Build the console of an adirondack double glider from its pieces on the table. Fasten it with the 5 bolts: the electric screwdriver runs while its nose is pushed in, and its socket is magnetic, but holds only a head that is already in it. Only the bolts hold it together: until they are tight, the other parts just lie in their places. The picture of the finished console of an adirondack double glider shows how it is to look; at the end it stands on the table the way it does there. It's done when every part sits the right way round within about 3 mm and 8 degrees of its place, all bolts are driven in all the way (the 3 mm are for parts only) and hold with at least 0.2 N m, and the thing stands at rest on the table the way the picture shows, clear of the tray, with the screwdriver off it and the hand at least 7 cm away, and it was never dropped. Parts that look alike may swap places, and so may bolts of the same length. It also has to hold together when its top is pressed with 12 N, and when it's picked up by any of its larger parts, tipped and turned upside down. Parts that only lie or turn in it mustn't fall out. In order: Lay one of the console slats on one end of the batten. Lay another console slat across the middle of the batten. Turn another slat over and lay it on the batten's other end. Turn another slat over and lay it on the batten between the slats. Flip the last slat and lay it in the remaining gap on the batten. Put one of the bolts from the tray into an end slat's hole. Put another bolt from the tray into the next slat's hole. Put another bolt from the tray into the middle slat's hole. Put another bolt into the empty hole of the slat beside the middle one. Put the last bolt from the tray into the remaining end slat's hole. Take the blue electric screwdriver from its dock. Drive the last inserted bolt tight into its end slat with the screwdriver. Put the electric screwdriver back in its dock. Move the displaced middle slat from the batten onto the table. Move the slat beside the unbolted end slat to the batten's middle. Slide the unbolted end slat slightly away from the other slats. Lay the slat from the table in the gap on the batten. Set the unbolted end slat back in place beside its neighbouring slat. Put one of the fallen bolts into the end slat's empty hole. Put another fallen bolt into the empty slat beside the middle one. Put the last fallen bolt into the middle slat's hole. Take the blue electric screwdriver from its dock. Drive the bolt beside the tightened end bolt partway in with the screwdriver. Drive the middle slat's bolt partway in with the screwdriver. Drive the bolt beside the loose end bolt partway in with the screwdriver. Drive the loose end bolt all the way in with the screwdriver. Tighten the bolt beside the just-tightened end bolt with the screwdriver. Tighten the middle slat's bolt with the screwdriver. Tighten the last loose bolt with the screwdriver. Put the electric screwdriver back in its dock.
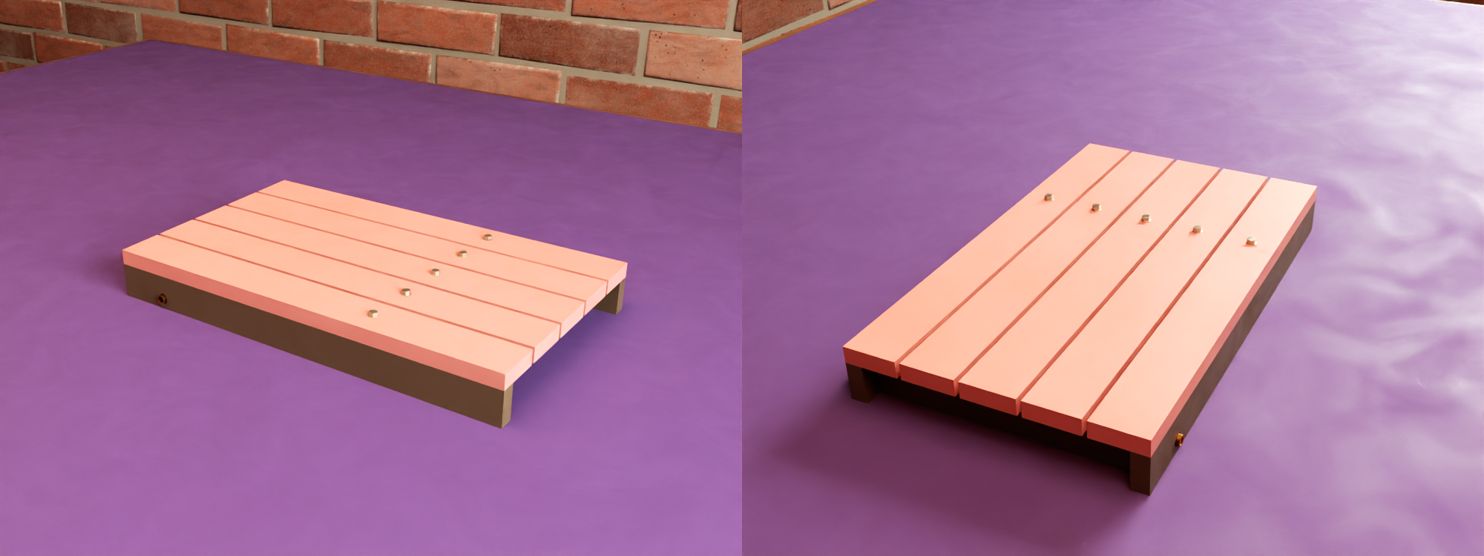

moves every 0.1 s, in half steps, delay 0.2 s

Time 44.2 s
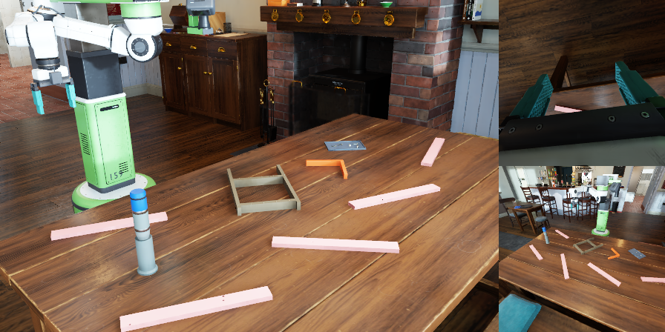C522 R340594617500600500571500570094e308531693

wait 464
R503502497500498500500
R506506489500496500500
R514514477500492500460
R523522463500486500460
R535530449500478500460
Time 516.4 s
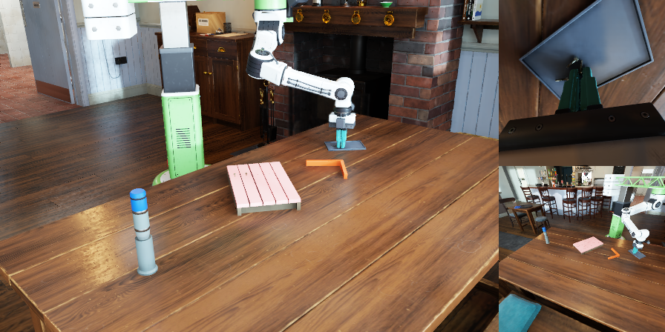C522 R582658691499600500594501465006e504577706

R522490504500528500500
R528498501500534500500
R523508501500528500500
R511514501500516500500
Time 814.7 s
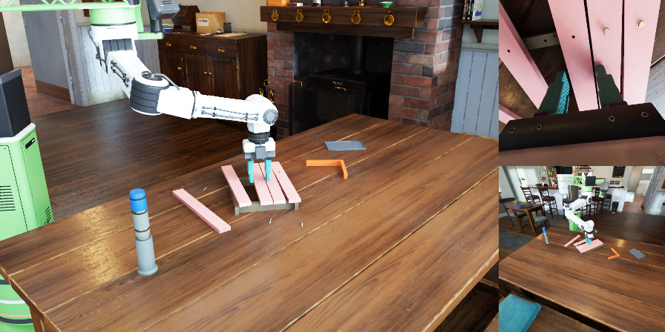C522 R500650594499600500599501513042e427571560

hold
hold
hold
hold
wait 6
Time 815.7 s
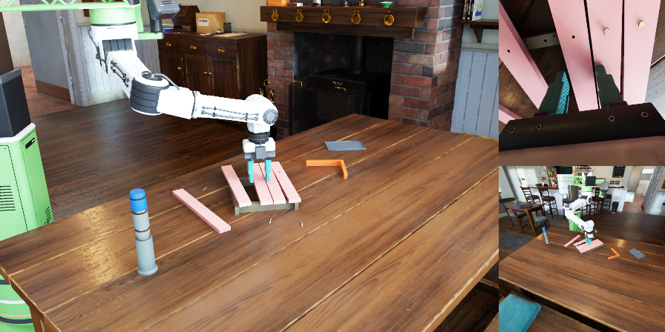C522 R500650594499600500599501513042e427571560

hold
hold
hold
hold
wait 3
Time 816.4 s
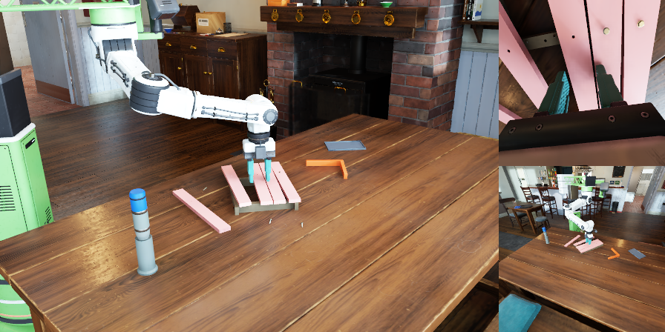C522 R500650594499600500599501513042e427571560

hold
hold
hold
hold
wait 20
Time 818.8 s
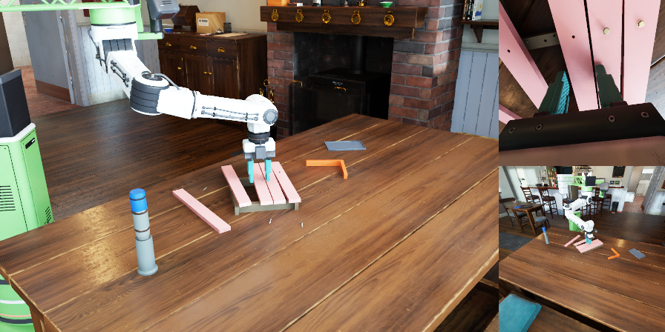C522 R500650594499600500599501513042e427571560

hold
hold
hold
hold
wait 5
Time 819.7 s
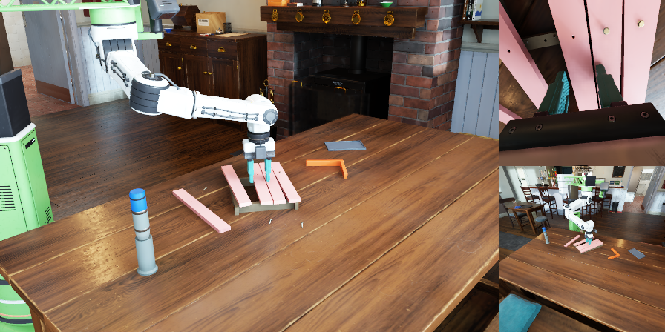C522 R500650594499600500599501513042e427571560

hold
hold
hold
hold
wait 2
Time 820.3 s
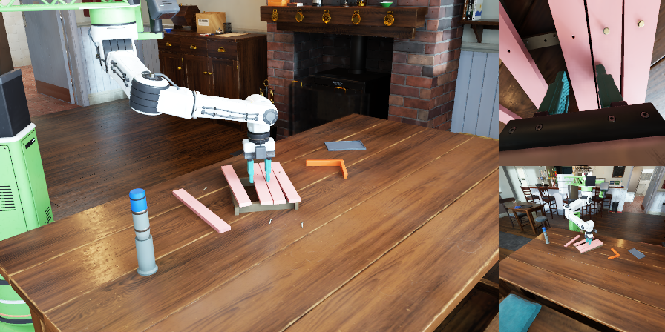C522 R500650594499600500599501513042e427571560

hold
hold
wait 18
R500492500
R499484501500500500505
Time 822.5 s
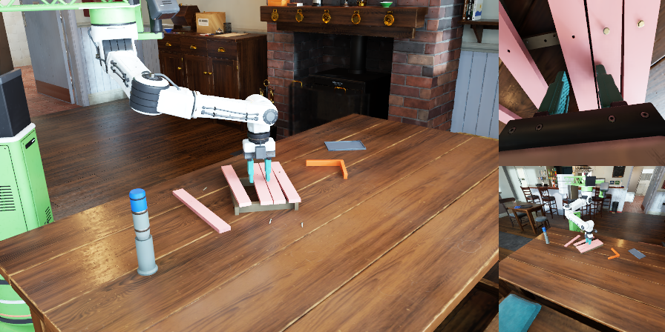C522 R500650594499600500599501513042e427571560

R490476501
R479470500500498500500
R460474501500494500500
R442484501500492500500
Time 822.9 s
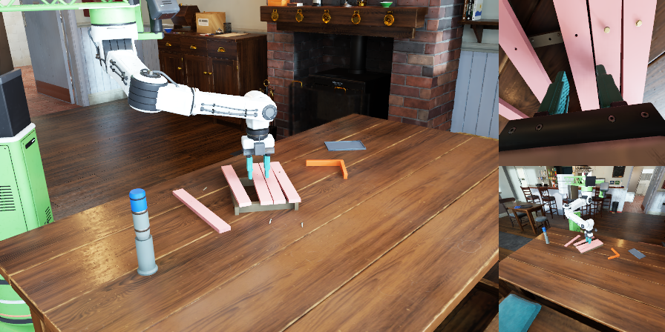C522 R498647594499600500599501513042e426569560

R431490501500490500500
R431494501500490500500
R446496500501492501500
R467498500501494501500
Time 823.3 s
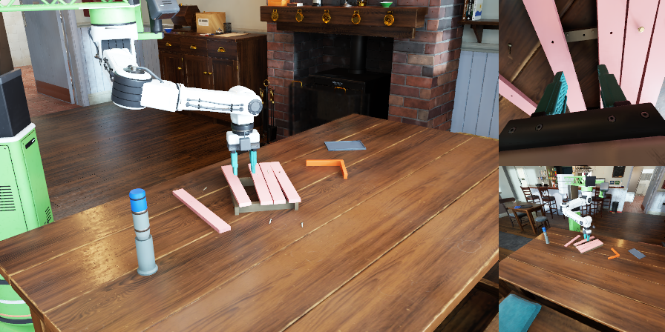C522 R486643594500600500598500519047e417566555

R484500501
hold
R497500500
hold
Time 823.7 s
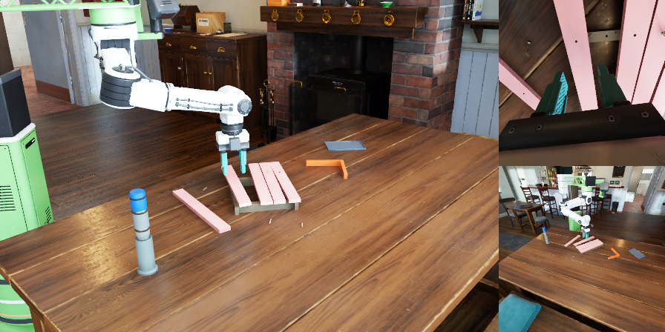C522 R480643594500600500597500523047e411565553

R500500500
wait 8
R500500500
R500506497
R502512493
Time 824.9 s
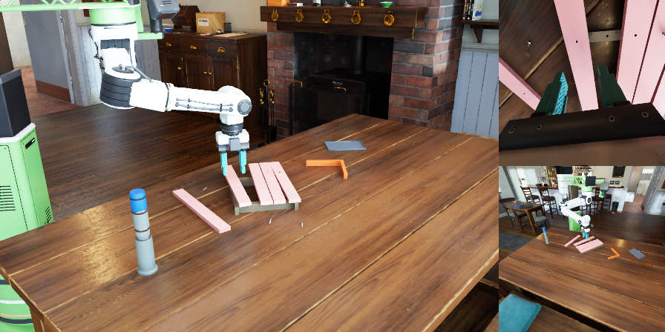C522 R479643594499600500597501522047e410565553

R502520490
R502524487
R502526490
R502522496
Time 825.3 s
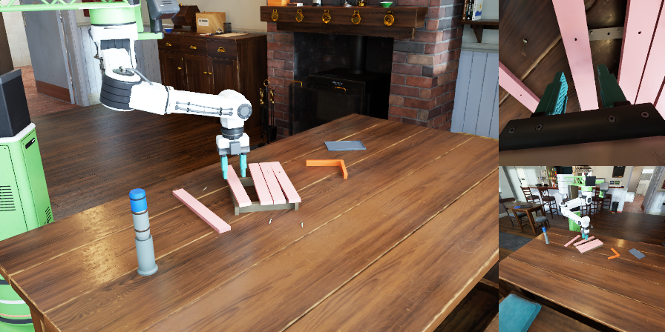C522 R480646592499600500597501522047e410566553

R500516500500502500500
R499508499
hold
hold
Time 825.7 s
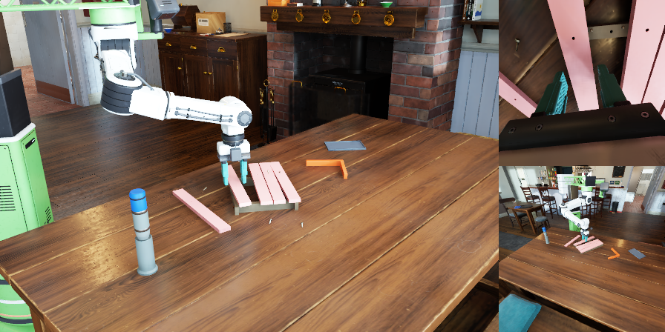C522 R480651591499600501598501522047e410569554

R501500501500500500460
R501500501500500500460
R500500500500500500460
hold
R500498500500500500460
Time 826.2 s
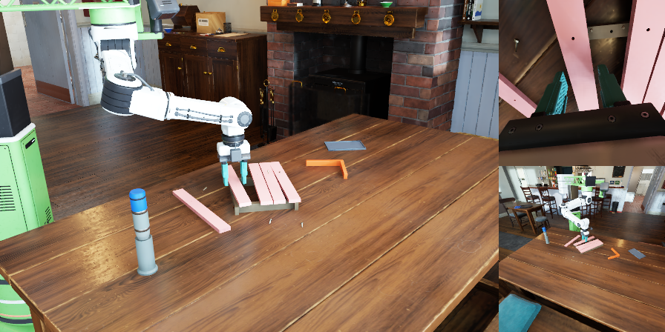C522 R480651591499600500598501522047e411569554

hold
hold
hold
hold
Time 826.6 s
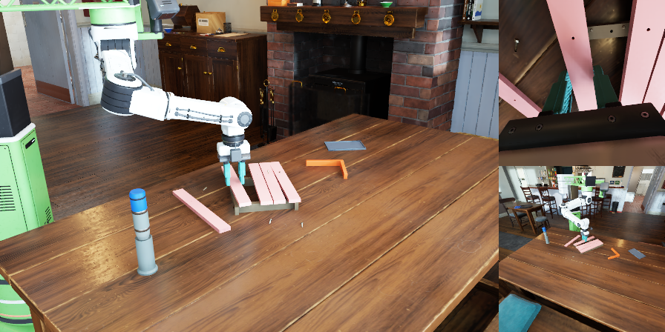C522 R480651591499600500598501522034e411569554

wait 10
R500494500
R500488500
R500482500500502500500e496496498
R500478503500506500500
R501480507500510500500
R504484510500512500500
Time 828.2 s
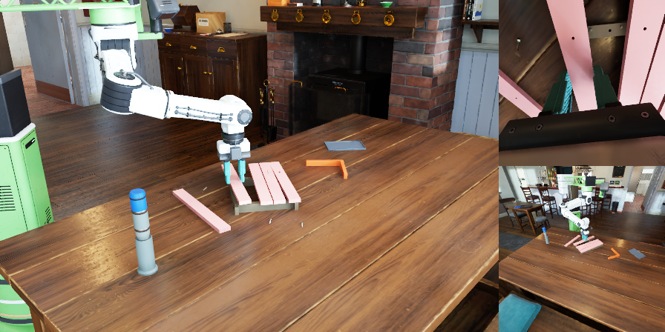C522 R480649591499600500598501521034e410568554

R502490509500510500500
R501494504500506500500
R500496503500504500500
hold
